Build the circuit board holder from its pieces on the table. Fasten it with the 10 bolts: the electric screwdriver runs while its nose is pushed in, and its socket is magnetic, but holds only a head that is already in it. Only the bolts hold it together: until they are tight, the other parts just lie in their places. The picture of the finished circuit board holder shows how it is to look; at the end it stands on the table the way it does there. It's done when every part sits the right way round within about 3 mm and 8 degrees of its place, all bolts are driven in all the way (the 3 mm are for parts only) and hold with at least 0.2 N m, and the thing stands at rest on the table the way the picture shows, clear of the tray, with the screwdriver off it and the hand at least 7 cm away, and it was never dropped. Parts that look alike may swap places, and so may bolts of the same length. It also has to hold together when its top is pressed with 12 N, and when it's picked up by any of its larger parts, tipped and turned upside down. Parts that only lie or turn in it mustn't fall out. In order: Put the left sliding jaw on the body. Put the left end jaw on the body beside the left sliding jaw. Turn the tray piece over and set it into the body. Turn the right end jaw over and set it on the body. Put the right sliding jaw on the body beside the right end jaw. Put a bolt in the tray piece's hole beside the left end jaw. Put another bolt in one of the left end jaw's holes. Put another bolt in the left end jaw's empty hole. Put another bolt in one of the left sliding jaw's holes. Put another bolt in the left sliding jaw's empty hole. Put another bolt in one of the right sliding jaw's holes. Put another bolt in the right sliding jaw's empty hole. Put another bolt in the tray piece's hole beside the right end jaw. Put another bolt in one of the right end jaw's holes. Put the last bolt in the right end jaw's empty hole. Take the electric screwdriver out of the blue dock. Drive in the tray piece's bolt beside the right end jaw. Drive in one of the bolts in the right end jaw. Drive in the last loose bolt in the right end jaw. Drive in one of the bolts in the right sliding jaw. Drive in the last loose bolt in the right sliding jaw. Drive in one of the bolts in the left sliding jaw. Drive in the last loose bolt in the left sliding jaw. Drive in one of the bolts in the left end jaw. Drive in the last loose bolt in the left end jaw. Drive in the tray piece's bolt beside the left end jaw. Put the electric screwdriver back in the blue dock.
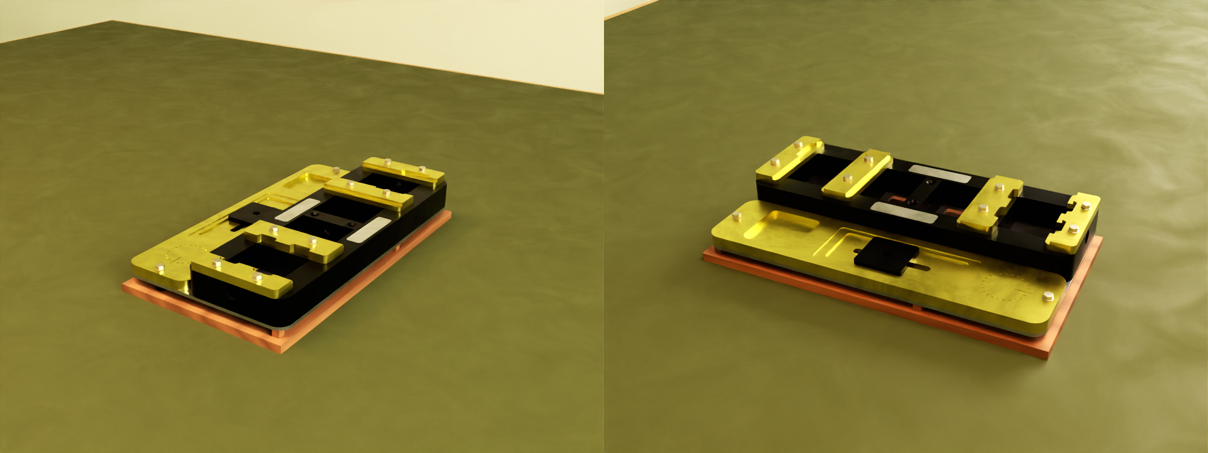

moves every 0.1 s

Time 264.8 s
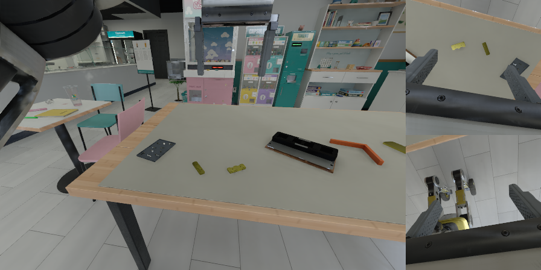C528 R579516280500600500599500486110e611488221 L514511330500600500401500513110e464489290 E508529

hold
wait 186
R500498500 L500498500
R500492500e500492500 L500492500e500492500
R500484500e500483500 L500484500e499483500
R500478500e501477500 L500477500e498476501
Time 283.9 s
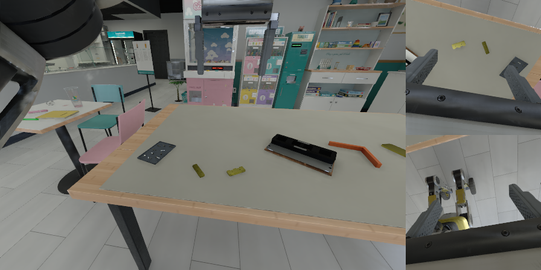C528 R579516280500600500599500486110e611489221 L514510330500600500401500513110e464490290 E508529

R500474500e501473500 L500474500e499473501
R500470500e501469500 L500470500e499469501
R500468500e502466500 L500468500e498465502
R500468500e504464500 L501467500e497463504
R500469500e506463500 L502469501e496462506
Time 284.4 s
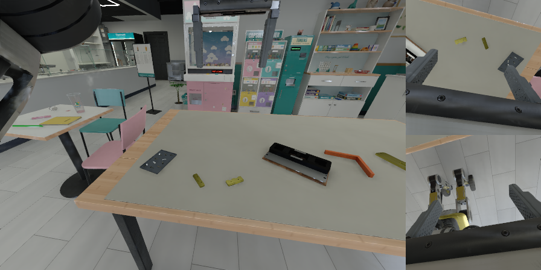C528 R579512280500600500599500486110e610487221 L513506330502600501401501513110e465489288 E508529

R500473500e507465500 L502472501e494463508
R500478500e509468500 L501477502e492466510
R500485500e510474500 L501483502e492472510
R500492500e509483500 L501491502e493480510
R500498500 Le494489508
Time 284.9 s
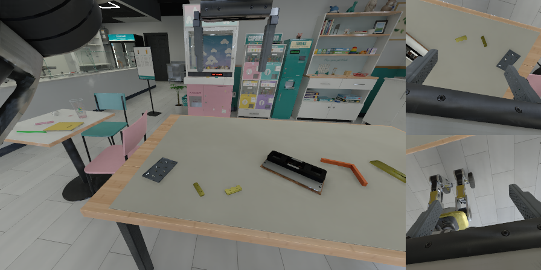C528 R579515280500600500599500487110e610488221 L514510330500600500401500513110e465489289 E508529

hold
hold
hold
hold
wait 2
E499503
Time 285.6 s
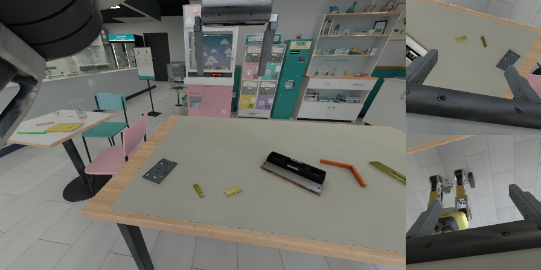C528 R579516280500600500599500487110e611488221 L514510330500600500401500513110e464489290 E508529

E494521
E485551
E476581
E472596
E474589
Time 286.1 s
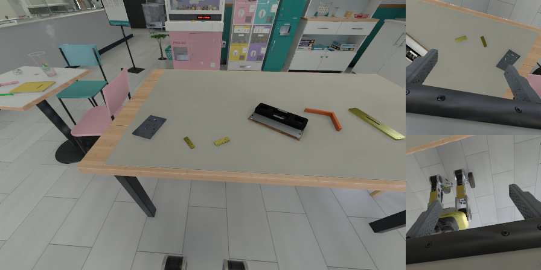C547 R573509290500600500600500497110e611481235 L503503334500600500400500503110e458482289 E503548

E482562
hold
hold
hold
hold
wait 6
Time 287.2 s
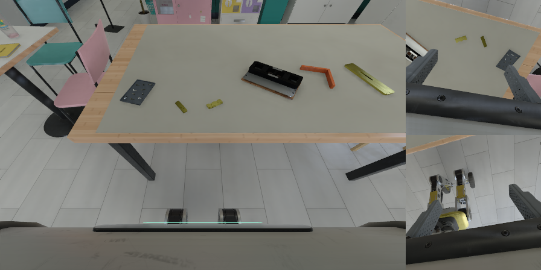C556 R570506295500600500600500502110e611478242 L498500336500600500400500498110e455479289 E500557

R501500499 L502500500 B500500496
R503500497500501500500 L505500500500501500500 B501500489
R506500494500502500500 L509500500500502500500 B501500480
R508500492500503500500 L513500500500503500500e516500496 B501500472
R509500491500504500500 L515500499500504500500 B502500464
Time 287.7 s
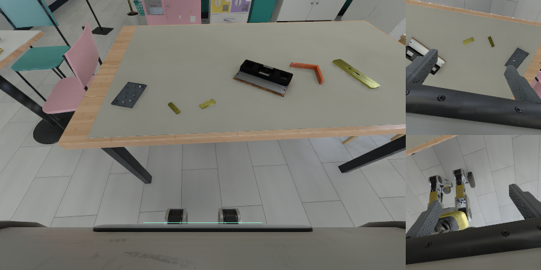C556 R573506293500600500600500498110e612479242 L502500336500600500400500502110e458479287 E500557

R509500491500504500500 L515500498500504500500e521500493 B503500457
R508500491500503500500 L514501500500504500500e523500492 B503500450
R508500491500503500500 L514499500501503500500e525501491 B503500443
R508500491500503500500 L525495490501509497500e529503488 B503500437
R507500492500503500500 L534493484503515499500e529503485 B503500432
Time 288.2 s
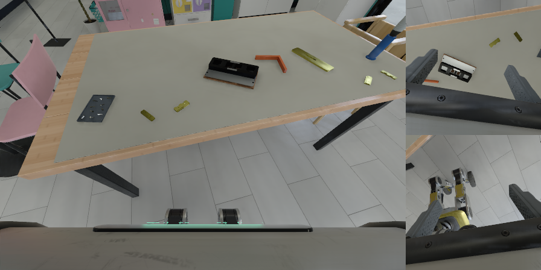C556 R576506289500600500600500493110e615483241 L511499334503600501401502513110e470480282 E499557

R506500492500503500500 L527498489e521504492 B503499428
R505500494500502500500 L514501494502504501500e510502496 B504499424
R496499502500500499500 L496501502500500499500 B500500501
hold
R503501498 L504500498e506502497
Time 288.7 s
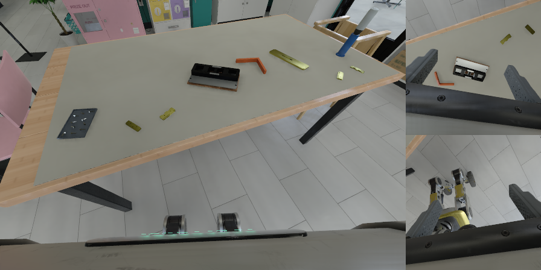C555 R575506290500600500600500495110e616484241 L510499333503600502401502514110e473480281 E498556

L502500499e507502497
R498500501
L503501498500501501500
hold
hold
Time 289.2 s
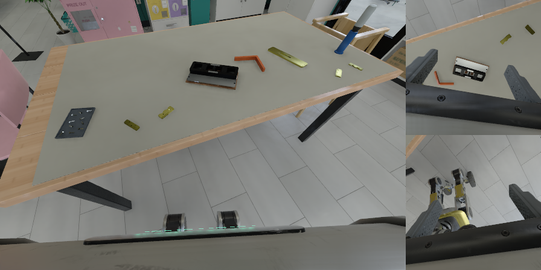C555 R575506291500600500600500496110e616484241 L509498333503600502401503513110e473480280 E497556

L503502498500501501500
hold
L500499500500500500500
hold
hold
L500499500500500500500
